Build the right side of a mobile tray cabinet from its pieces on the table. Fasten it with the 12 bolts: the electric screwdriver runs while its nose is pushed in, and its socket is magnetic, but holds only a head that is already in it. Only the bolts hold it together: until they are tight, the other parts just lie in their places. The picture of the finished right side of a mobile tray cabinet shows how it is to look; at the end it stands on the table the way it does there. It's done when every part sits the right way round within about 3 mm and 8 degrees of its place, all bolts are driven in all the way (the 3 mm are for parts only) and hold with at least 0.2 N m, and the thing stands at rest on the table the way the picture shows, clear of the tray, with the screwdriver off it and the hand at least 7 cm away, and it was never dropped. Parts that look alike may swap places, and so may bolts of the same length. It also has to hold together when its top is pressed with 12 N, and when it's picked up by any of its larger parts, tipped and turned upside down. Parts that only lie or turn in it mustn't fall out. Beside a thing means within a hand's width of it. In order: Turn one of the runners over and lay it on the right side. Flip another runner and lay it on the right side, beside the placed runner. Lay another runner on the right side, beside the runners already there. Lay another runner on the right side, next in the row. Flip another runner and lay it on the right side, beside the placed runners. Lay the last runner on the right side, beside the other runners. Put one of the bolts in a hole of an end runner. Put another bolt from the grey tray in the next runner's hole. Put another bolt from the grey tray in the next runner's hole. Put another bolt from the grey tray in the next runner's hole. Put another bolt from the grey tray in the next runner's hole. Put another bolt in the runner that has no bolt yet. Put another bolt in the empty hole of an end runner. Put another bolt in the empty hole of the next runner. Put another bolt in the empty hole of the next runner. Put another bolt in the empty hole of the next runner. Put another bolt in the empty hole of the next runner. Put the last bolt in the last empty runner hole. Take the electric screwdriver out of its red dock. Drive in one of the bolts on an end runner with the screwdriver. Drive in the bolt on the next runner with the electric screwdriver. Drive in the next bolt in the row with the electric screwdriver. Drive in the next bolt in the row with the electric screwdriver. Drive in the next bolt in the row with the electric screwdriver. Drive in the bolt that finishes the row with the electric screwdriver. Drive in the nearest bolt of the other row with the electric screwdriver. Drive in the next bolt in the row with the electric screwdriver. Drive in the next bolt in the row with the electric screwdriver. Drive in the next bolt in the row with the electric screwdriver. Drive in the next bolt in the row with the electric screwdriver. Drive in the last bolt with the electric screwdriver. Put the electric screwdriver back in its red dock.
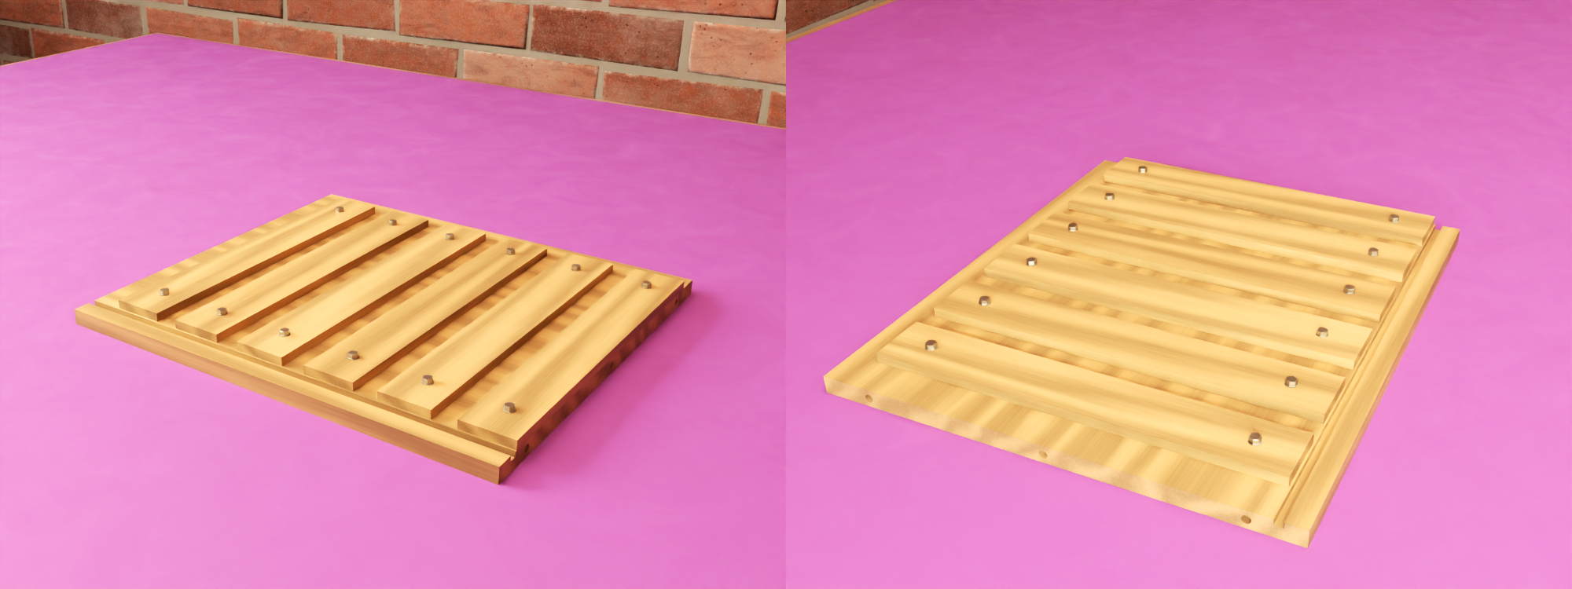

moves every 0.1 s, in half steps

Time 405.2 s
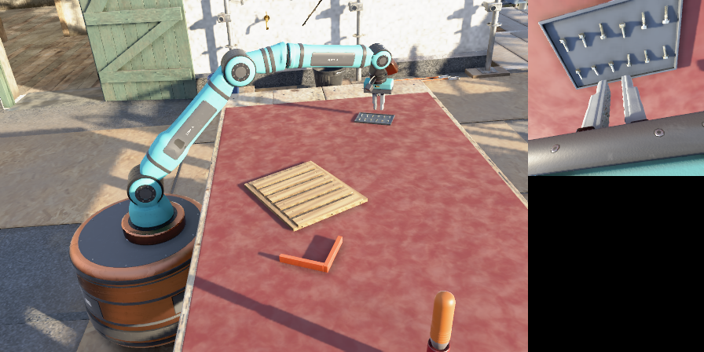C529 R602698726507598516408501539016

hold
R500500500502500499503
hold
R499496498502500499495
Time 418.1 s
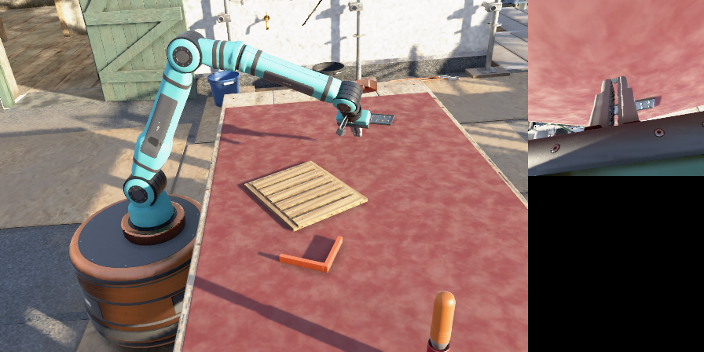C529 R568693655524584549410501543006

R433498368482502509500
R432498366482504509500
R429500365482504509500
R426498367480504510500
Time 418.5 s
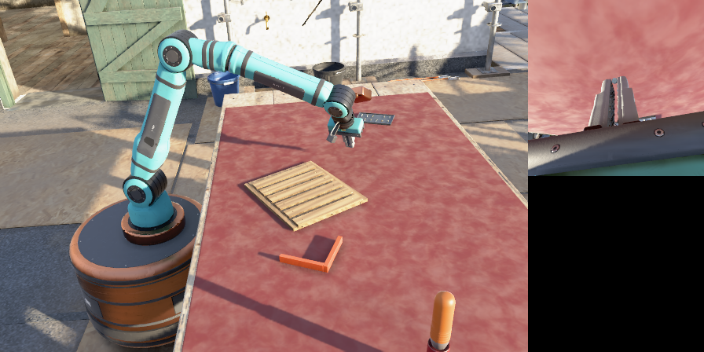C529 R557694634521589541410501544006

R423496366480502510500
R423494366480502510500
R422494364483502511500
R425498365483502511500
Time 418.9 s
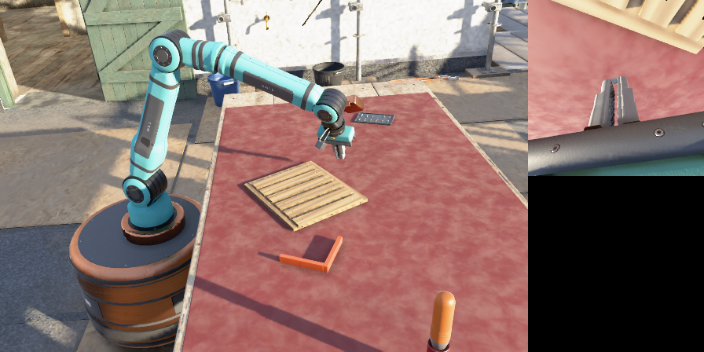C529 R546693613517593532411500545006

R427500365483504511500
R425500361482504509500
R422498356480504510500
R419496355480502510500
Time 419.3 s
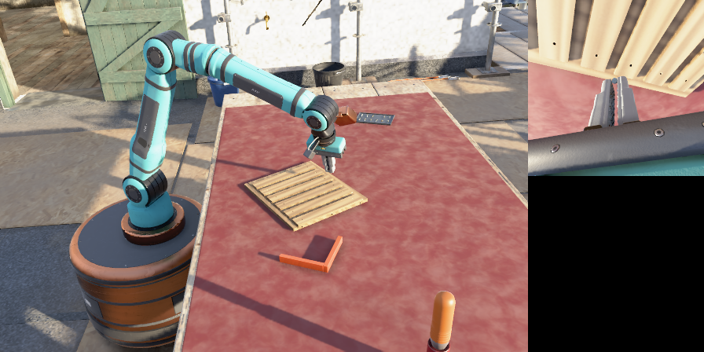C529 R535693591513596524412500547006

R420494356481502512500
R419496359481502512500
R420498361481504512500
R425502365480504510500
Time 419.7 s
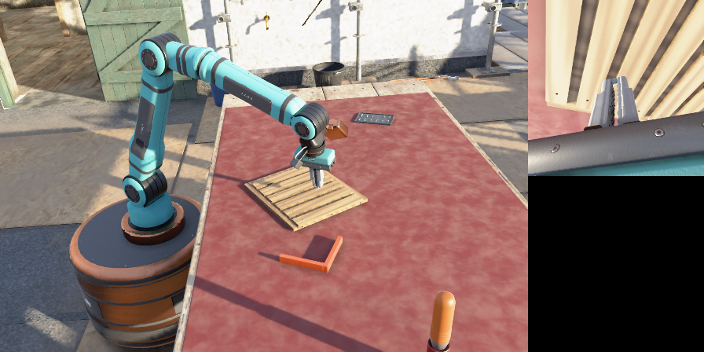C529 R523693569507599514412500548006

R431504373482502509500
R437510382484502508500
R442518391487502509500
R455522413487502506500
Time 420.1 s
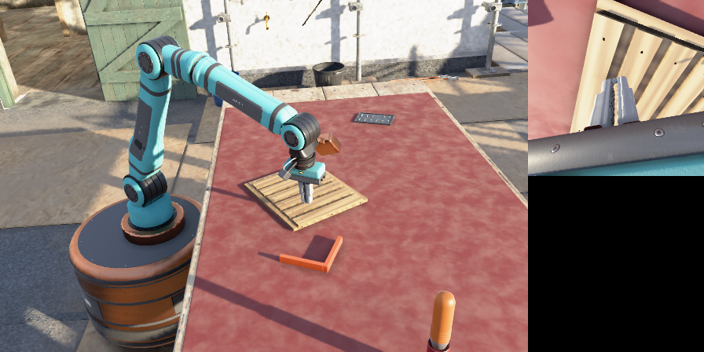C529 R513695551503600507413500549006

R469522442
R484514468
R493508486
hold
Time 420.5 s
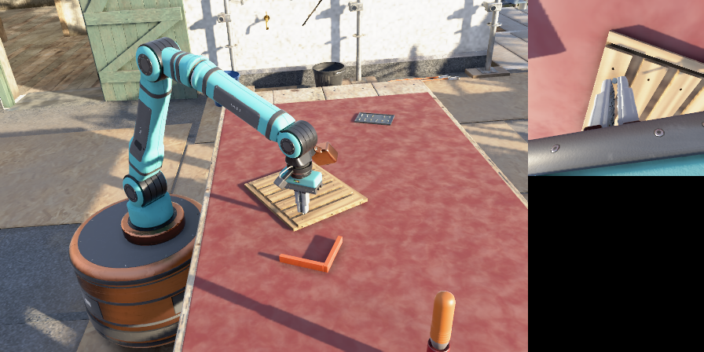C529 R510698545502600503413500549006

R497500499
hold
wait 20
R497498499
R495502494
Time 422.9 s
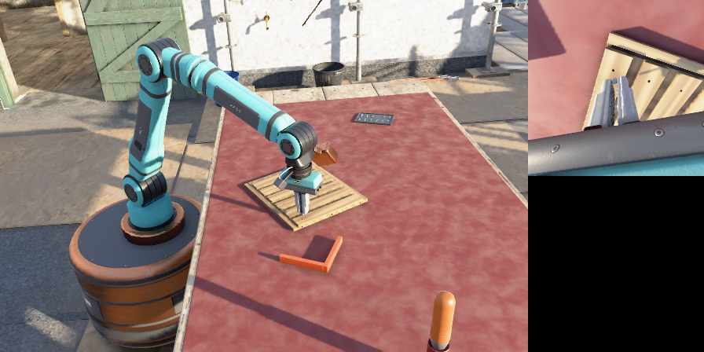C529 R510698545502600503413500549006

R493506490
R492508488
R492508493
R496506496
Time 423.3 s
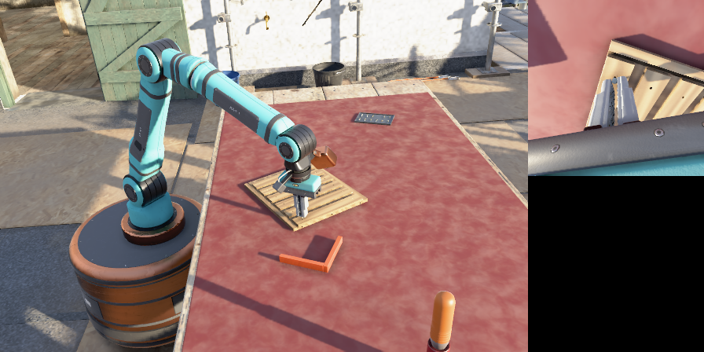C529 R509700543502600504413500549006

R496504497
R498502496
R498500496496500502500
R497500499490500507500
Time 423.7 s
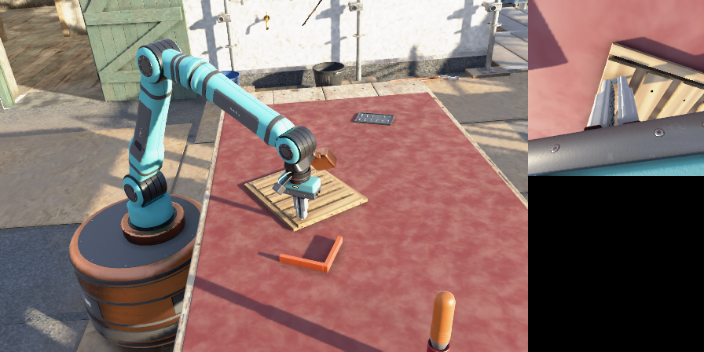C529 R509700542502600503413500549006

R498500501481500512500
R499500503470500517500
R500500504461500521500
R502500504459500525500
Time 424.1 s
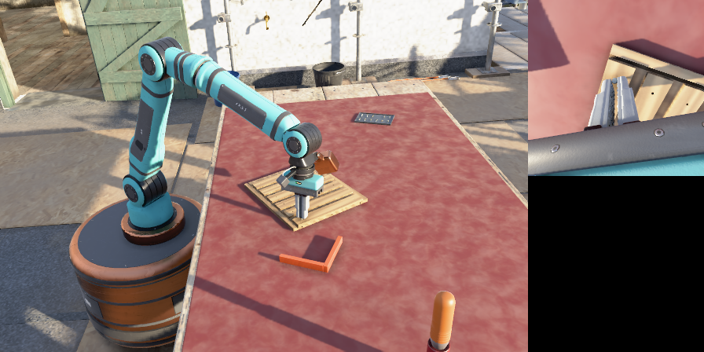C529 R509701542493599487413500549006

R502498504457500526500
R504498503458500523500
R504498503463500520500
R502500504473500513500
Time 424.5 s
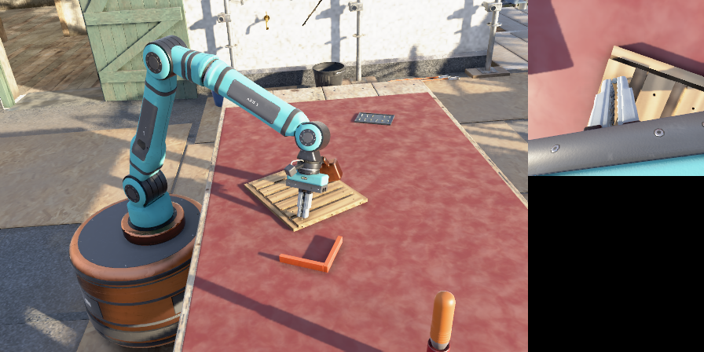C529 R510701543481592467413499549006

hold
hold
hold
hold
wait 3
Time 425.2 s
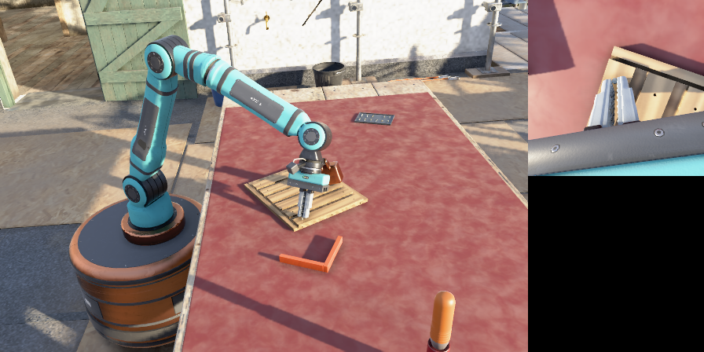C529 R510701543479590463413500549006

hold
hold
hold
R501498502
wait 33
R498496501500498500514
R500496500500498500503
R499494498500500500508
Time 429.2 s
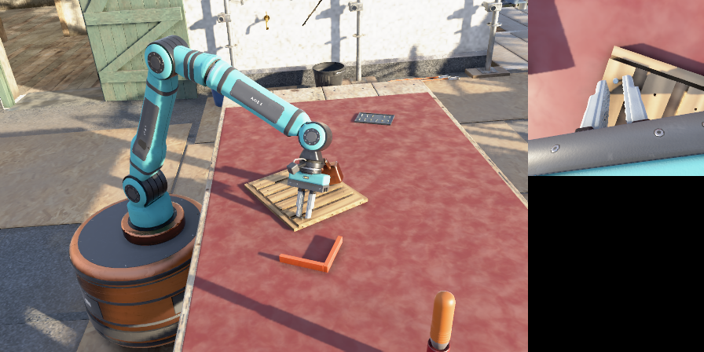C529 R510701543479590463413500549019

hold
R498490501
R500478504
R502466508
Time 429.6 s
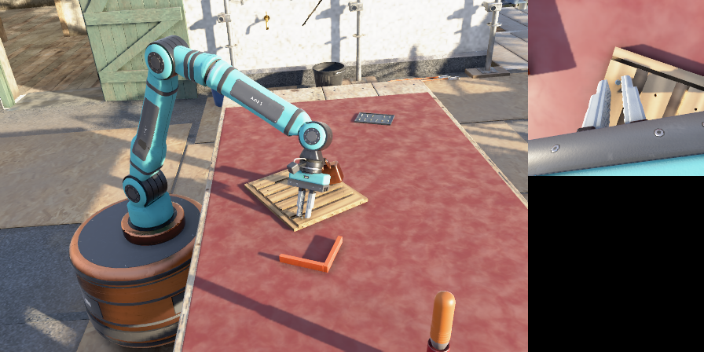C529 R510701543478590463413500549016

R503456510
R503458510
R502468508
R501480506
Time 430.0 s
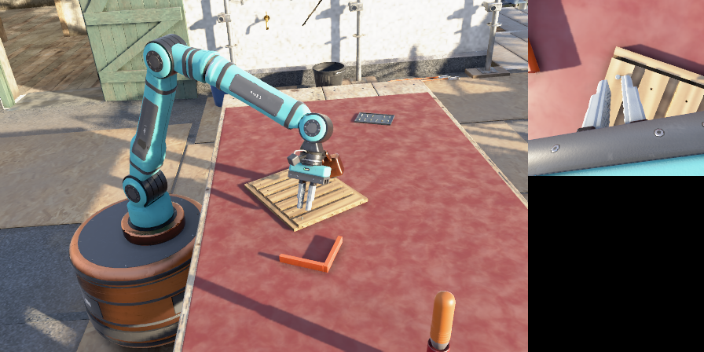C529 R511695544479590463413500549016

hold
hold
hold
hold
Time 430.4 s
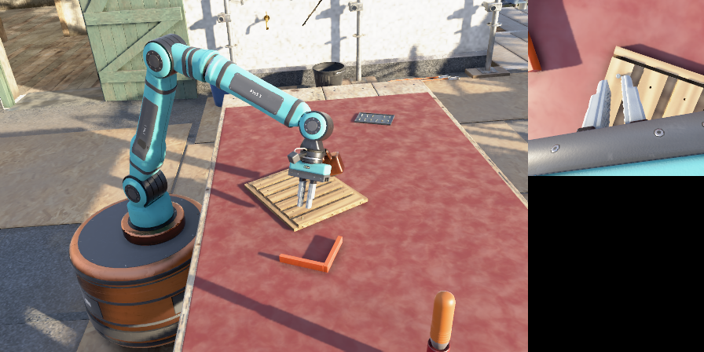C529 R511694544478590463413500549016

R498496501
hold
hold
hold
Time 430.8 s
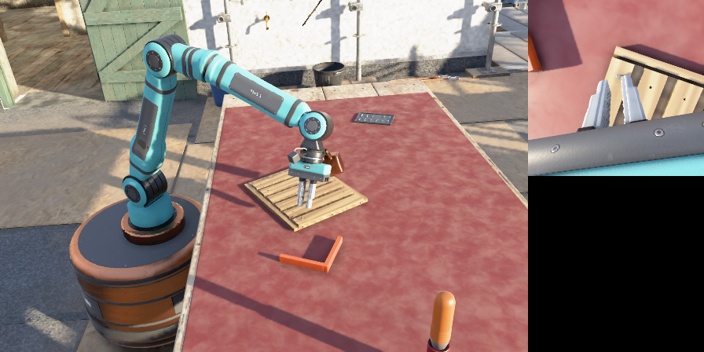C529 R511694544478590463413500549016

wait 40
R501496506
R507494519501498497500
R518494540503498496500
R531492572506498495500
R543494601509498496500
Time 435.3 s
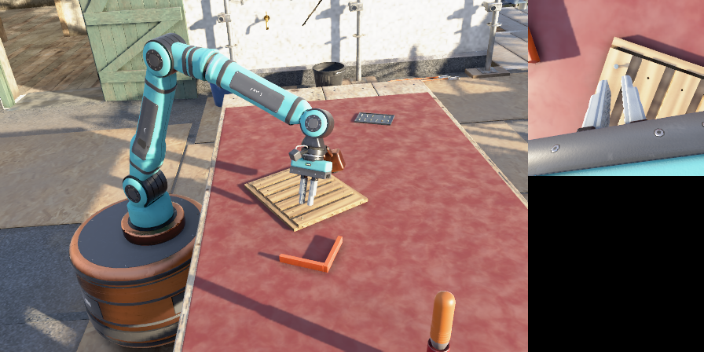C529 R513693549480591464413500549016

R557492624513496494500
R564492634513496494500
R566494639513496491500
R565496642513496491500
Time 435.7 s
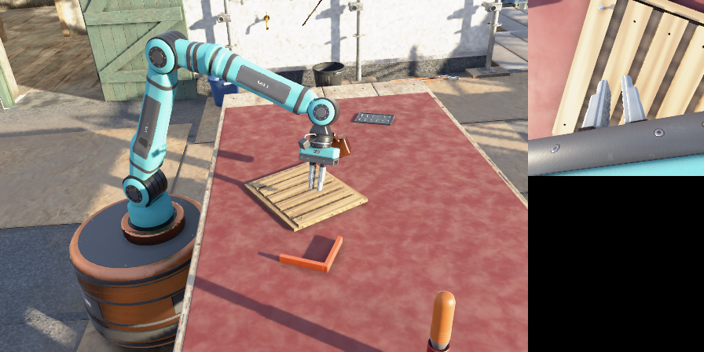C529 R521693565483593468412500547016

R566498644514496493500
R567500645514496493503
R566502644514496493500
R566502644514498493500
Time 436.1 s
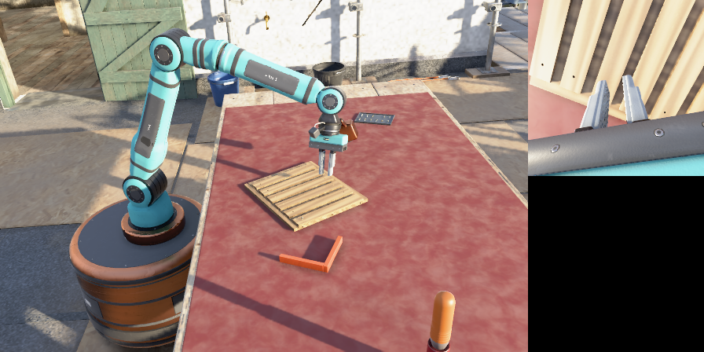C529 R533693590488596475411500545019

R565498642514498493496
R566496639514498493500
R564496640514496493500
R563498641514496493500
